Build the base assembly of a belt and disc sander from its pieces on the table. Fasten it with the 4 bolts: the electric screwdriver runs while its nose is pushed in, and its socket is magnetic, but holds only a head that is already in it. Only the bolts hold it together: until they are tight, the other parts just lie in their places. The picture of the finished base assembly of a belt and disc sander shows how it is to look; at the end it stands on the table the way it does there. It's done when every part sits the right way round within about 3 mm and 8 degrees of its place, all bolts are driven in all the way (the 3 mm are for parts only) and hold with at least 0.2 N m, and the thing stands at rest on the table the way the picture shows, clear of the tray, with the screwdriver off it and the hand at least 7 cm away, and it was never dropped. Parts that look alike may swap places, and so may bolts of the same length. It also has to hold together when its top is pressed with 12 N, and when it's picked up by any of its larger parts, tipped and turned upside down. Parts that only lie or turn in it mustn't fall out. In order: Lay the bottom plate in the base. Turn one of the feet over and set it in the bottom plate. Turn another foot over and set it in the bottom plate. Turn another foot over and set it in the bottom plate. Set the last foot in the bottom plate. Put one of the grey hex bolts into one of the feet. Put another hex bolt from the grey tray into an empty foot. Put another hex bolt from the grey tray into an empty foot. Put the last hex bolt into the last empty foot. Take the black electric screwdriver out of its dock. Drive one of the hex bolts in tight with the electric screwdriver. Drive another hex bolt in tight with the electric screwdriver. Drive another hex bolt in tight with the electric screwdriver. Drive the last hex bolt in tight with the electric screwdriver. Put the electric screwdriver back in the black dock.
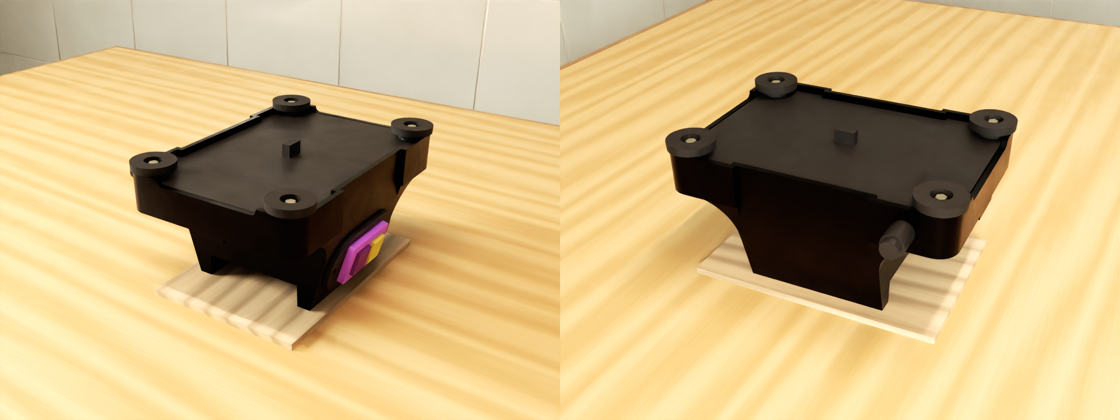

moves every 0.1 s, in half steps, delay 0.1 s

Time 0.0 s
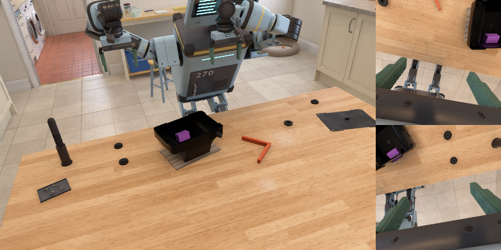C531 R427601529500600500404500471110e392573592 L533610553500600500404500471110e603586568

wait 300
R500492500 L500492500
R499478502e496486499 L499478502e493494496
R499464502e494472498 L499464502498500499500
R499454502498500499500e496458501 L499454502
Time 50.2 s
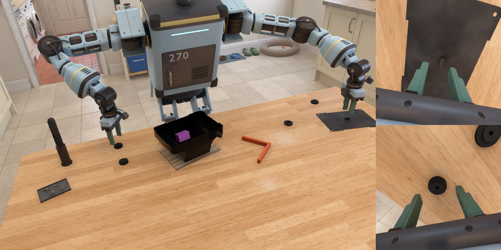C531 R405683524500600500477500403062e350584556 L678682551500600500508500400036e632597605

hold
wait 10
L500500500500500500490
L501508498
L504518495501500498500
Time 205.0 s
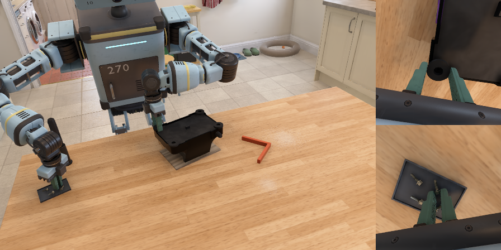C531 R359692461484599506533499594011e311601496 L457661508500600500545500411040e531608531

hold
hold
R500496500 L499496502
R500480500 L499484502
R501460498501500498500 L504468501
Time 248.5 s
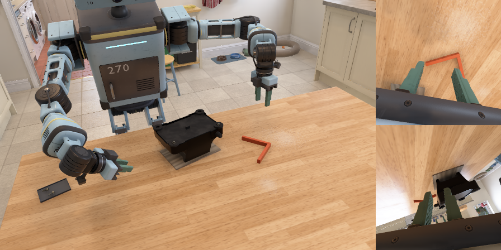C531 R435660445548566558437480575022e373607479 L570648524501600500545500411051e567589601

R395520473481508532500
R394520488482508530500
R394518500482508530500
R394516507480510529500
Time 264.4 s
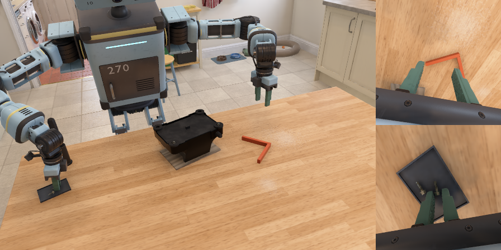C531 R359692459484599496479500598015e311598495 L570648524501600500545500411051e567589601

hold
hold
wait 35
R500496500
R502482501
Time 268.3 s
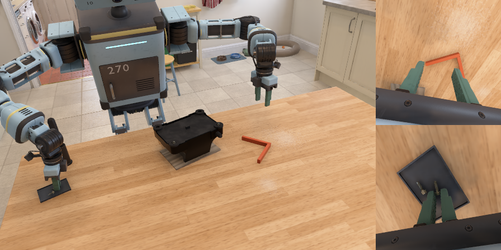C531 R359692459484599496479500598011e311598495 L570648524501600500545500411051e567589601

R502460501503498499500
R501438503511492499500
R510424508522484499500
R532420519528478497500
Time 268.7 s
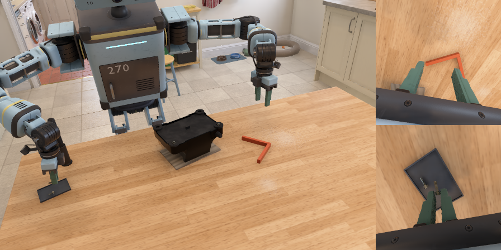C531 R359681459485599501475496597011e309595496 L569648524501600500545500411051e567589601

R552426532534474494500e527474475
R571438541536470493500
R585450543537470489500
R592462546536472487500
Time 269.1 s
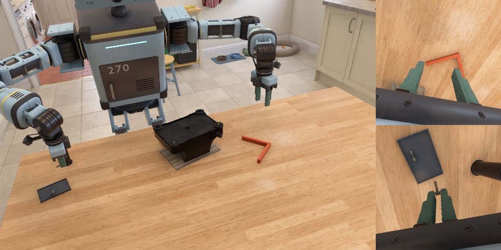C531 R371667467487597522455475586011e313590492 L570648524501600500545500411051e567589601

R594468546534474486500
R594470546535474484500e567504463
R595472549534474482500
R595472549534474480500
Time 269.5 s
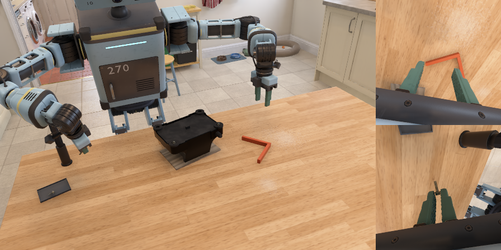C531 R392659477491589544436461566011e327591484 L570648524501600500545500411051e567589601

R596472547532476479500
R594472546533478477500
R592470548532478475500e570520486
R594470548532480473500
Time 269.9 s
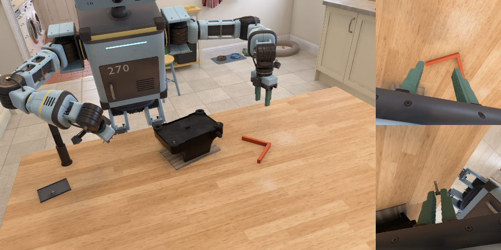C531 R412653487495577563419459543011e342595479 L570648524501600500545500411051e567589601

R595470549530482472500
R595474549530482472500
R594472546531484470500
R596474547530486468500e577532509
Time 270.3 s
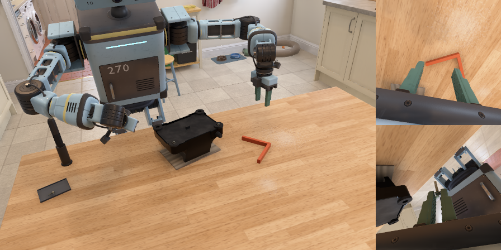C531 R433646498499561579407470522011e359601477 L570648524501600500545500411051e567589601

R594480548530488468500
R590490545528490467500
R580508539525492470500
R551528523521494475500
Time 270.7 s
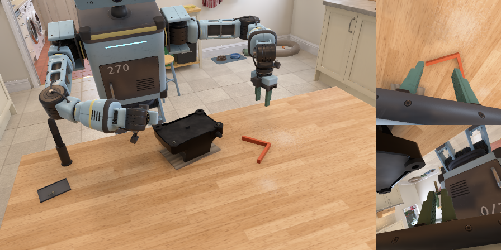C531 R453643507503542590401490508011e376609481 L570648524501600500545500411051e567589601

R523544512515496482500
R507542504508498490500
R502530501
R500516500
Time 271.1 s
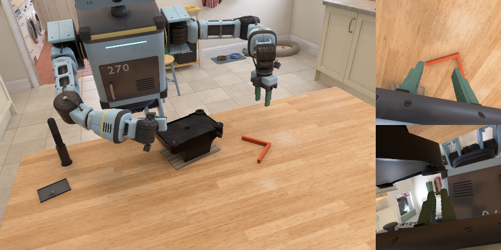C531 R458651510505533594400501505011e384618486 L569648524501600500545500411051e567589601

hold
hold
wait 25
R500502500
R498506499
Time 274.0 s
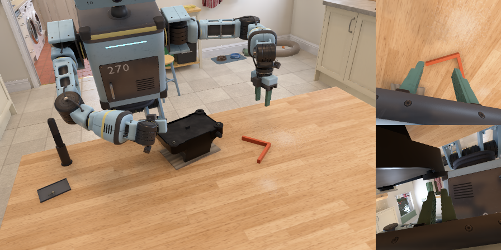C531 R458652510505534594400501505011e385619486 L570648524501600500545500411051e567589601

R498510499
R498510499e499498497
R498510499
R498508499
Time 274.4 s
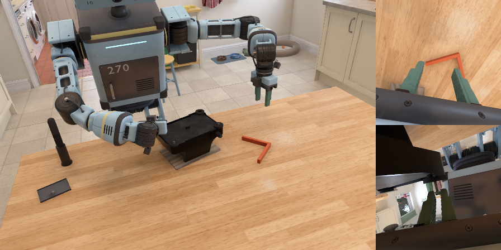C531 R457654510505533594400501505011e385619486 L570648524501600500545500411051e567589601

R500506500
R500506500
hold
hold
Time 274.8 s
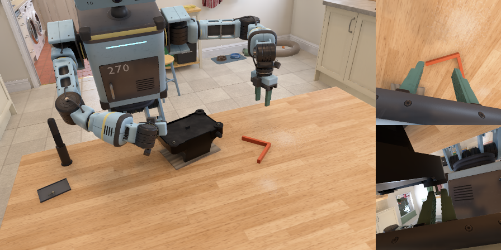C531 R457655510505534594400501505011e385619486 L570648524501600500545500411051e567589601

hold
hold
R500502500
hold
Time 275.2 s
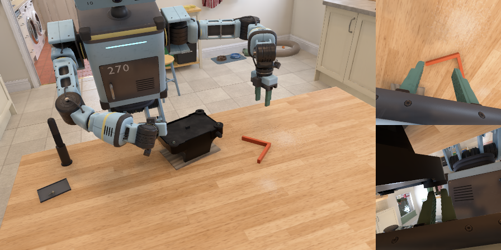C531 R457655510505534594400501505011e385620486 L570648524501600500545500411051e567589601

hold
hold
R500502500
hold
R500502500
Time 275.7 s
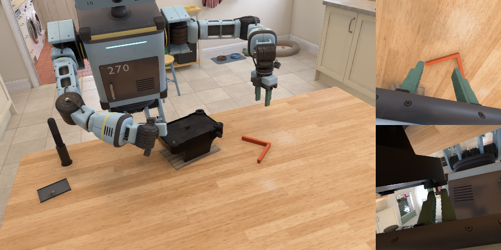C531 R457656510505534594400501505011e385620487 L570648524501600500545500411051e567589601

R500502500
R498504499
R498504499
R500504500
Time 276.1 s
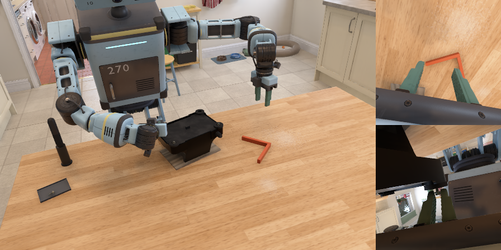C531 R457656510505534594400501505011e385620487 L570648524501600500545500411051e567589601

hold
R500502500
R500502500
R500504500
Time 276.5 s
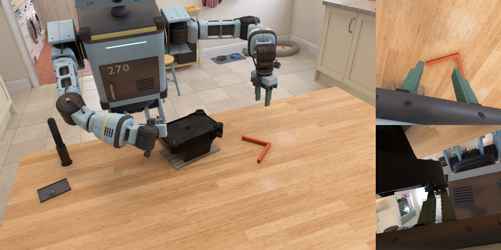C531 R457657510505534594400501505011e385620487 L570648524501600500545500411051e567589601

R500502500
hold
hold
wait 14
R500502500500500500514
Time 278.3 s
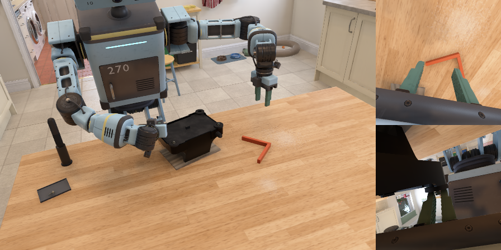C531 R457657510505533594400501505011e385620487 L570648524501600500545500411051e567589601

R500502500500500500511
hold
R499492496
R499480491
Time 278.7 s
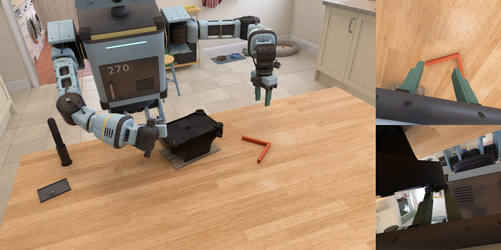C531 R457657510505533594400500505022e385621487 L570648524501600500545500411051e567589601

R483474482492502504500
R458480469485504512500
R432494458478508516500
R415508452472510520500e414460473
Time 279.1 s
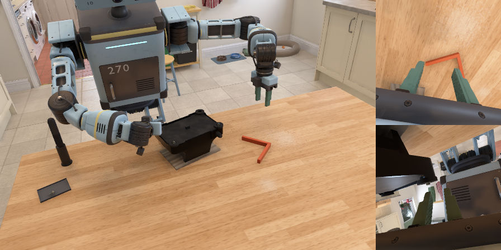C531 R451653505505541591400495508022e380617484 L570648524501600500545500411051e567589601

R407516450472512522500
R405518449470512521500
R406524452470514521500
R409522451470516521500e419462496
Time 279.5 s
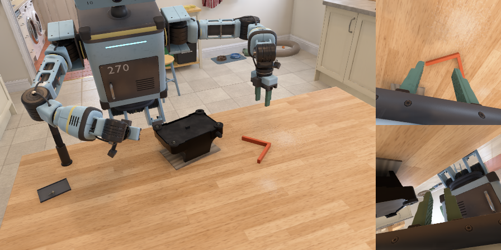C531 R431657494505561579403483519022e361609480 L570648524501600500545500411051e567589601

R407522450470516521500
R407522450468516519500
R406522452469518517500
R405522449469518517500
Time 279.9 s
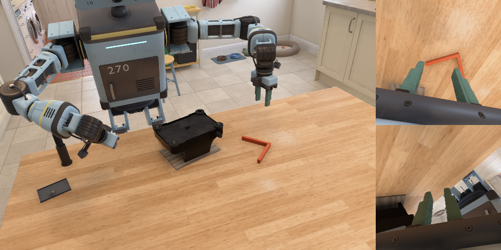C531 R411662483504578562410476536022e343602480 L570648524501600500545500411051e567589601

R406520447470520515500
R408518448470520513500e428472526
R405518449468522513500
R406518445468522513500
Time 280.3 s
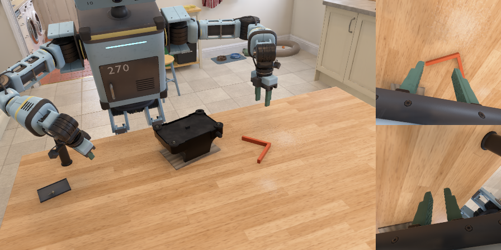C531 R391666472503590543420477555022e326597485 L570648524501600500545500411051e567589601

R406520445469522511500
R410522449470522509500
R415526452470524507500
R420530456470522507500e454494537
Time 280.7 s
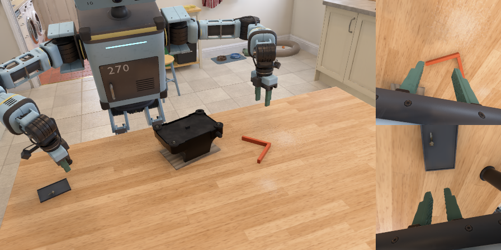C531 R371671460502598520432486572022e313594493 L570648524501600500545500411051e567589601

R437538466473520504500
R465546480478516503500
R484544490485510501500
R496536494491504501500
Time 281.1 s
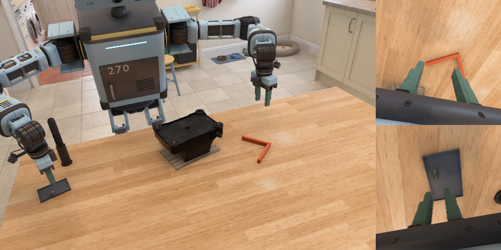C531 R360679454500600502443498582022e305595499 L569648524501600500545500411051e567589601

R499522497
hold
hold
hold
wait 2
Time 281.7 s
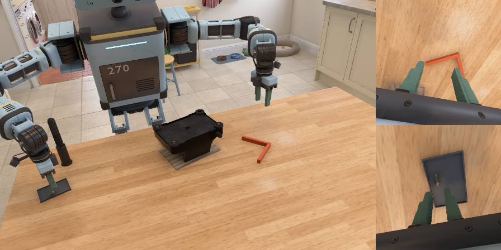C531 R359683454500600500444500583022e305597500 L570648524501600500545500411051e567589601

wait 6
R500504500500502500493
R498514499501504498500
R496522499501504498500
R495530496501504498500
R497530497500504500500
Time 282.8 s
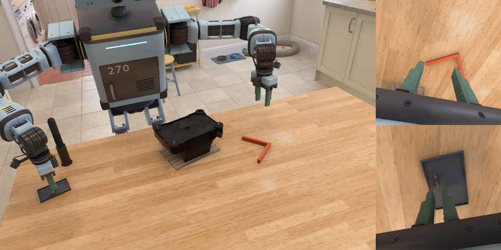C531 R359686454501600500446500584015e306598500 L570648524501600500545500411051e567589601

R498524499
R500514500
R502508501
R502504501
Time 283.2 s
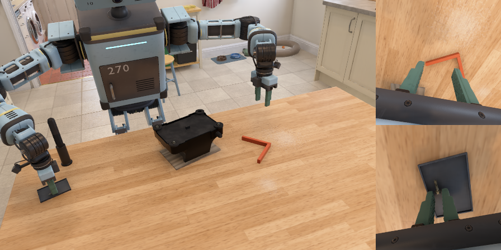C531 R358691453501600500447500585015e307600499 L570648524501600500545500411051e567589601

R500502500
hold
R500500500500500500485
hold
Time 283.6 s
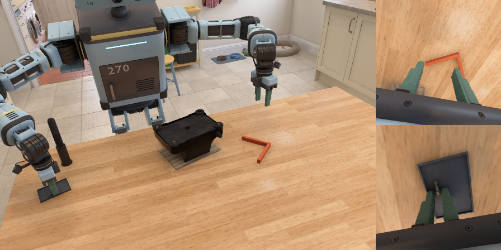C531 R359691453501600500447500585015e307600499 L570648524501600500545500411051e567589601

hold
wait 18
R500496500
R500486500
R500468500e492482504
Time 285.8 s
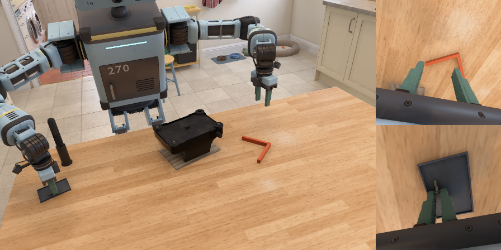C531 R359691453501600500447500585011e307600499 L570648524501600500545500411051e567589601

R500450500
R498438499
R500432500
R501434498
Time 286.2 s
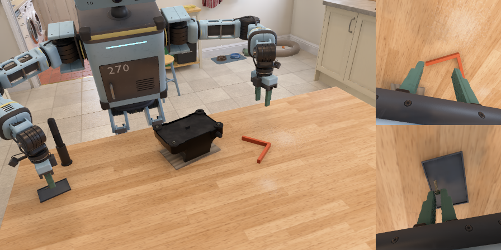C531 R358681453501600500447501585011e305596500 L570648524501600500545500411051e567589601

R499444497
R500458500
R500472500
R500484500
